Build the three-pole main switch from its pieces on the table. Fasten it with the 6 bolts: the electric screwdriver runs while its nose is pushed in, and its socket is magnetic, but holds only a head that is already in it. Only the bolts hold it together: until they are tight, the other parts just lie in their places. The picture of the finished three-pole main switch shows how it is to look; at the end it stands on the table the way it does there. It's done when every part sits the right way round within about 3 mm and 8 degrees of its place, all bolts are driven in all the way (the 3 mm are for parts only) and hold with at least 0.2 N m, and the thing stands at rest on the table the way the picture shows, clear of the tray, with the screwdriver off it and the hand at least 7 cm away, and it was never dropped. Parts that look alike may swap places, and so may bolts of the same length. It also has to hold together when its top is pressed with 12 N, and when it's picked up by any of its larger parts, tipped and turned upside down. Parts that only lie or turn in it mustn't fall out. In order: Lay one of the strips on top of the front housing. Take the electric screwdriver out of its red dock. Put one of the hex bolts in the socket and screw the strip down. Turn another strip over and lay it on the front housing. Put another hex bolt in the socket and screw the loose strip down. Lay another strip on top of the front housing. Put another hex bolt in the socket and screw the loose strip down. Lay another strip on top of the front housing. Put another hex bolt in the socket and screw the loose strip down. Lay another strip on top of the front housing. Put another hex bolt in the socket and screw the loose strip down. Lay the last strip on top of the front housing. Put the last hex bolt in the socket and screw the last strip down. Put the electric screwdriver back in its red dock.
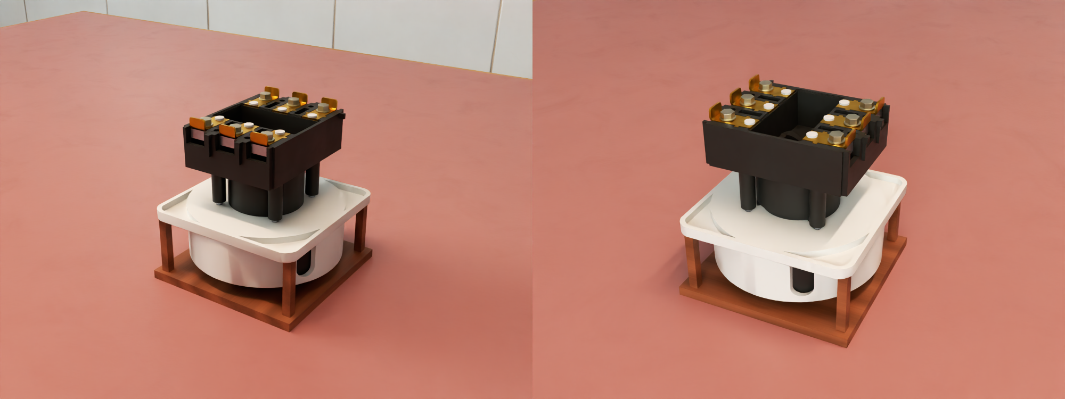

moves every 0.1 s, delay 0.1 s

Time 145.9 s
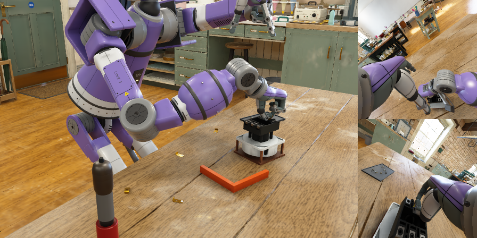C521 R573597506519597515583476551000t518541605i519553607m507545563r490543556e478584469 L551531498500600500418500557072t515512623i515395624m506456574r490460566e568517568

R499501500
R500501499499499501500
R499501499
R499501499499500502500
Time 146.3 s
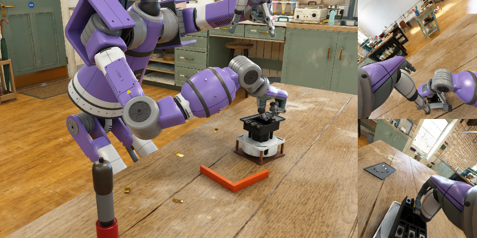C521 R573597505516598513583480552000t518541605i519553607m507545563r490543556e480583469 L551531498500600500418500557072t515512623i515395624m506456574r490460566e568517568

R500501500498501503500
R501501500497501504500
R501501499497502505500
R501501500498502505500
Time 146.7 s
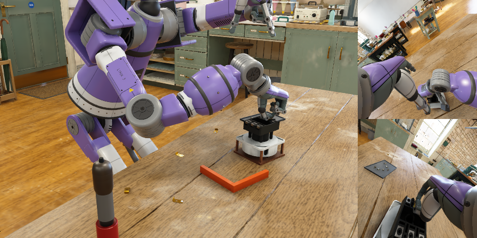C521 R572598505511599509585486551000t518541605i519554607m507545563r490543556e481582469 L551531498500600500418500557072t515512623i515395624m506456574r490460566e568517568

R501501500499500502500
R500501500499497500500
R499501501498495498500
R499501501497495498500
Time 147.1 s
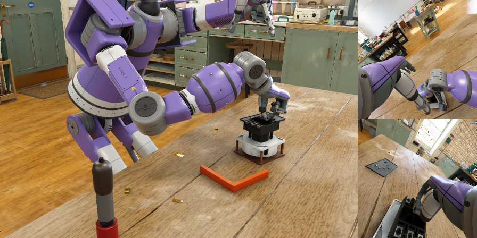C521 R572598505508599507584489553000t518541605i519553607m507545563r490543556e483580469 L551531498500600500418500557072t515512623i515395624m506456574r490460566e568517568

hold
R500501501500500500500
R500500500501502501500
R501500500501503501500
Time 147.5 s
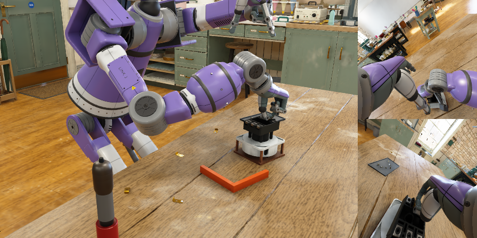C521 R572598505509599506583489555000t518541605i519553607m507545563r490543556e483580469 L551531498500600500418500557072t515512623i515395624m506456574r490460566e568517568

hold
hold
Rt501503499
Rt500502500i500498499
Rt500501500i500499500
